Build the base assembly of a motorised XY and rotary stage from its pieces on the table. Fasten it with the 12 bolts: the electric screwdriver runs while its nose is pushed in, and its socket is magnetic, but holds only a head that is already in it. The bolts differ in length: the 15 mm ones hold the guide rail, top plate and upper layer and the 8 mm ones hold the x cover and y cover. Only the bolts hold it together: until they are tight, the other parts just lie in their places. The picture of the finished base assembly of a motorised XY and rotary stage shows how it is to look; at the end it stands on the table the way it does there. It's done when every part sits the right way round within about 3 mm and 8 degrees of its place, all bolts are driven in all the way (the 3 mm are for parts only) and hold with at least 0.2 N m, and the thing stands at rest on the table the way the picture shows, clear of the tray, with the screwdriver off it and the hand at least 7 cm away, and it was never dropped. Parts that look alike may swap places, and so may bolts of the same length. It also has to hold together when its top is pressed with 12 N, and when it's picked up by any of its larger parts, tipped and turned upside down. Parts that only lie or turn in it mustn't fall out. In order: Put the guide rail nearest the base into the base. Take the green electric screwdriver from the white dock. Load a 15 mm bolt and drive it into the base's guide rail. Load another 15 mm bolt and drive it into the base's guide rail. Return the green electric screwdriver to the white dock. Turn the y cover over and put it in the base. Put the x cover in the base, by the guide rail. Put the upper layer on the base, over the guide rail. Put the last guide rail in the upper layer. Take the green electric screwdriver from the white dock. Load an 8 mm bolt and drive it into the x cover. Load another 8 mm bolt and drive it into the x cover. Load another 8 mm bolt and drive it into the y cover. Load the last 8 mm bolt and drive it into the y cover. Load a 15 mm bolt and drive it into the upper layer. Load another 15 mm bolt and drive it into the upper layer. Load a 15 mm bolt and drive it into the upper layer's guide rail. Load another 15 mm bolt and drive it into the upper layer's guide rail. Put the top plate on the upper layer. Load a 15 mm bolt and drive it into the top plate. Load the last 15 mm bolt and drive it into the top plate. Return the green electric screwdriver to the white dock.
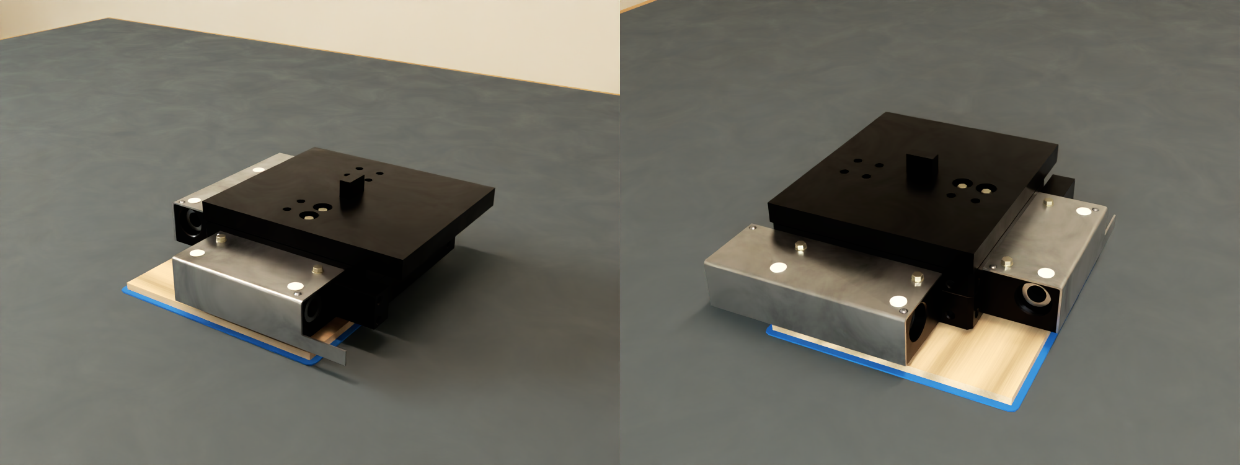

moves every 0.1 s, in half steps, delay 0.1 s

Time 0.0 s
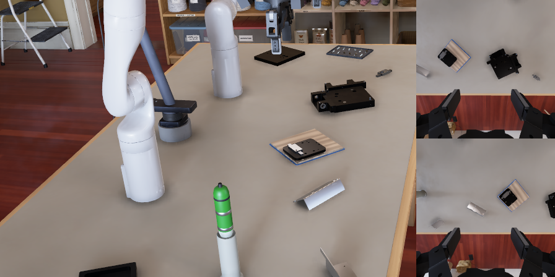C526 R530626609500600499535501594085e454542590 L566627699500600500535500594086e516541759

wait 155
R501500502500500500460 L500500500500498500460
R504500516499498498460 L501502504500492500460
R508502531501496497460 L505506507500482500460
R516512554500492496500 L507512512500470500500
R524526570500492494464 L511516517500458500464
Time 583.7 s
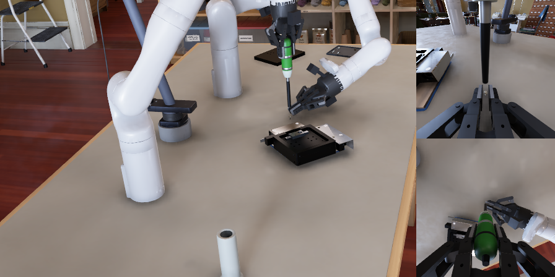C526 R540660700499600500580501560031e498563635 L543708701413538468466500594010e595620776

R497454499
R498466501
R500482500
R500494500
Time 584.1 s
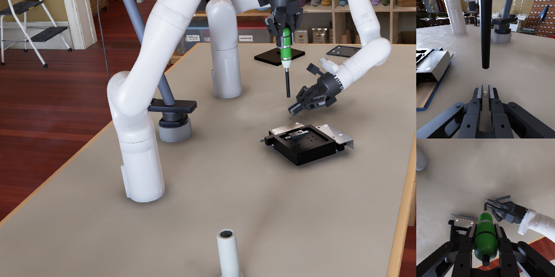C526 R539653700499600500580501560031e497561635 L543708701413538468466500594010e595620776

hold
hold
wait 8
R500496500
R501494497 L504500500
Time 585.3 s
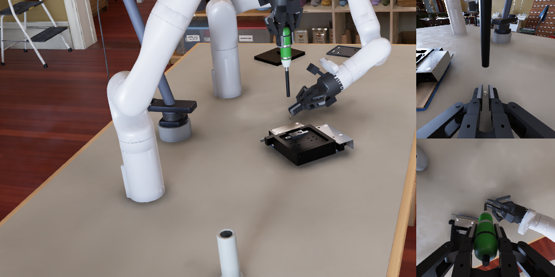C526 R539653700499600500580501560031e497561635 L543708701413538468466500594010e595620776

R502488489500504500500 L512494504
R505482473500508500500 L523486509502500499500
R508480448500512500500 L536474521505500496500
R511484423500516500500 L547466533510498492503
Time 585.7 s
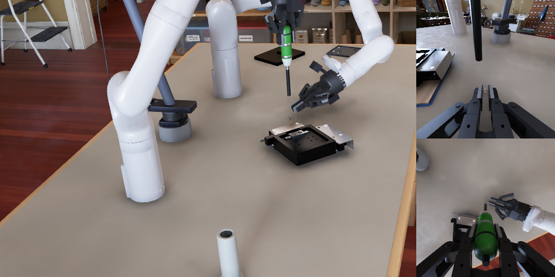C526 R540650694499600499583501556031e495559631 L547705703413539469466499594010e595617777

R512492403500522500500 L552464553516498485503
R510500398500524500500 L550470569521498481503
R509510400500524500500 L549480584524496478495
R510518413500522500500 L550490597526494477500
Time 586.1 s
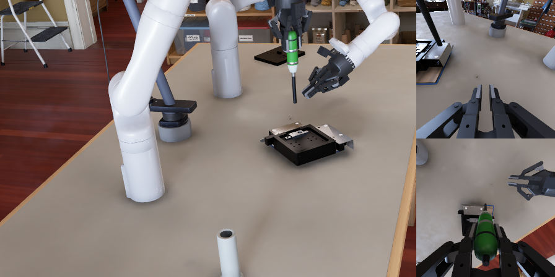C526 R542650674500600500591500542031e489553619 L558699716420554473463491592013e588601782

R509526434498516501500 L549496601525494476500
R508528459498510501500 L551498605525494476500
R503526480 L551496605525494476500e454434515
R501522491 L552496604525494476500
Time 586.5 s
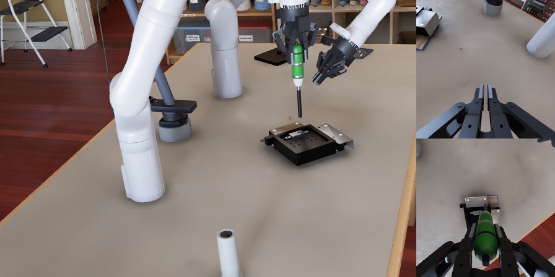C526 R544656664499600499594501534031e488552615 L567699735430569479457483589006e581589787

R500512500 L552496604524492474500
R500504500 L551496607524492474500
L551494607524492474500
R500498500 L551494605522490474500
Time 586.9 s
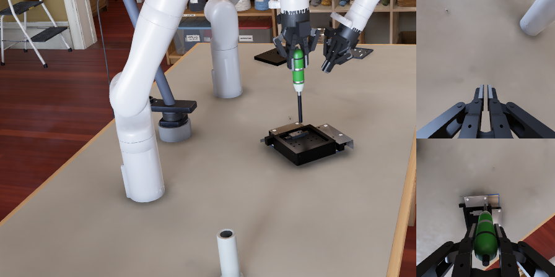C526 R544658664499600499594501534031e489553615 L579698760447584490447477582006e569576791

L551496605522490473500
L549496606522490473500
L550498603521490471500
L552498604521490471500
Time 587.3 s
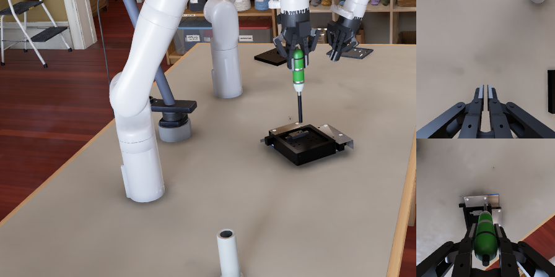C526 R544658664499600499594501534031e489553615 L589697782465594500436476573006e561568794

L552498602519490471500
L552496602519490471500
L550494603518488469500
L551496600516488470500
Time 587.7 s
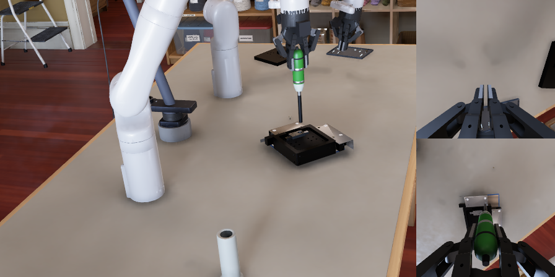C526 R544658664499600499594501534031e489553615 L600696803484598510426481565006e555565796

L552496602516488468500
L553500600516490468500
L548508599516490468500
L546520592515490471500
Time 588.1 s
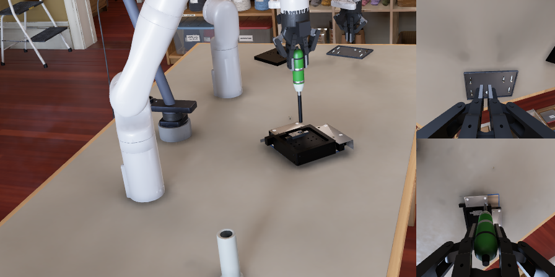C526 R544658664499600499594501534031e488553615 L610696822501598519419490558006e552563799

L534532573510490475500
L527538548507494480500
L516540524506498487500
L509536507
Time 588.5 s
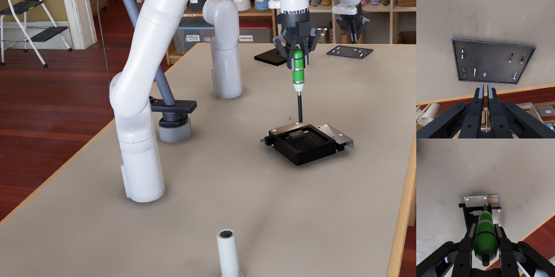C526 R544658664499600499594501534031e488553615 L616703836516595527415499552006e555567801

L502532499501500497500
L500522500
L500514500
hold
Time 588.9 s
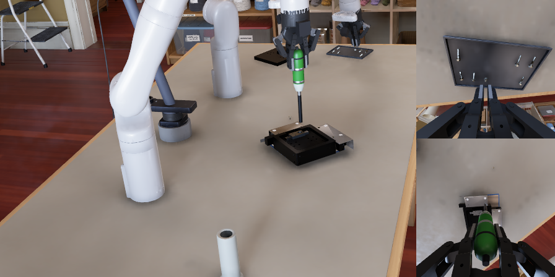C526 R544658664499600499594501534031e489553615 L617708837517595527415500552006e558569801

L500502500
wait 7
R501500502
R501502502
R501504502
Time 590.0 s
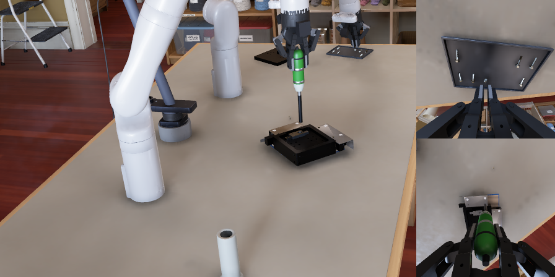C526 R544658664499600499594501534031e489553615 L617708837517595527415500552006e558569801

R502504499
R502504499
R499504498
R499504498
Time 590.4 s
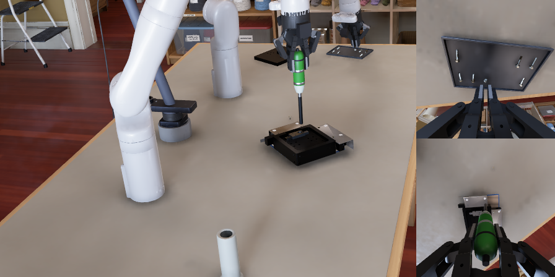C526 R544660664499600499594501534031e489553615 L617708837517595527415500552006e558569801

R500504500
hold
hold
R500498500
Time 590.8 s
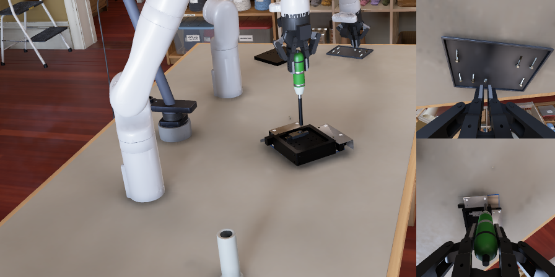C526 R544660664499600499594501534031e490553615 L617708837517595527415500552006e558569801

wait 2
R500500500
R500506500
R500512500
R500514500
R500514500
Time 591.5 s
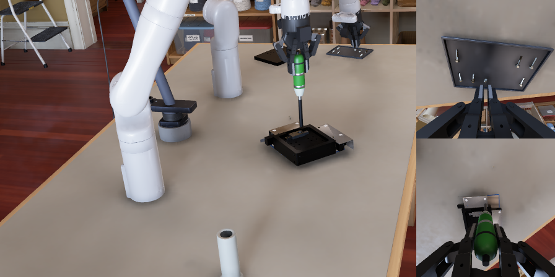C526 R544662664499600499594501534031e490553615 L617708837517595527415500552006e558569801

hold
R499512498
R499512498
hold
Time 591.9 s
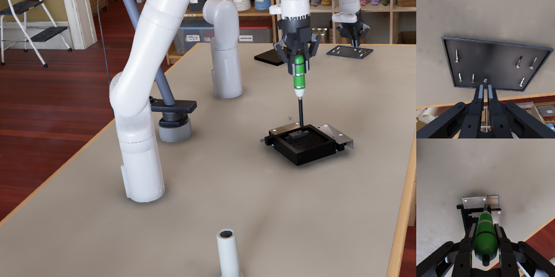C526 R545662664500600500594500534031e490553615 L617708837517595527415500552006e558569801

hold
hold
hold
R499514496
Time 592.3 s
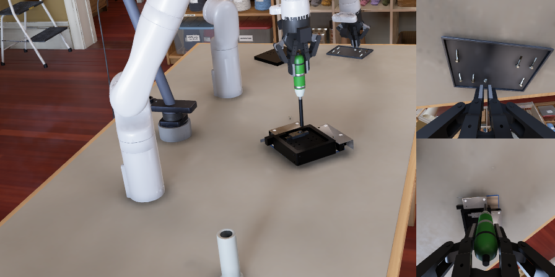C526 R545662664500600500594500534031e490553615 L617708837517595527415500552006e558569801

R499516496
L501502502
L502506506
R497516497 L502510506
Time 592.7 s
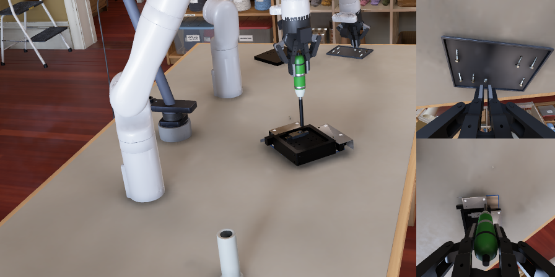C526 R545662664500600500594500534031e490554615 L617708837517595527415500552006e558569801

L501510504
L503506501
L502506499
R496516500 L500506500
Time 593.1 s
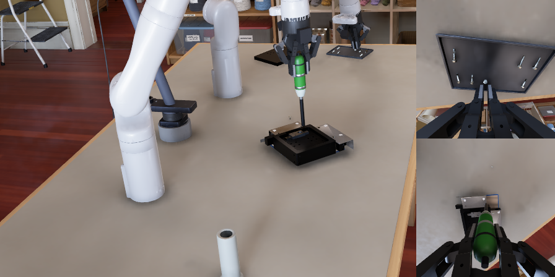C526 R545663664501600499594500534031e490553615 L617710838517595527415500552006e559571802

hold
hold
L500502500
hold
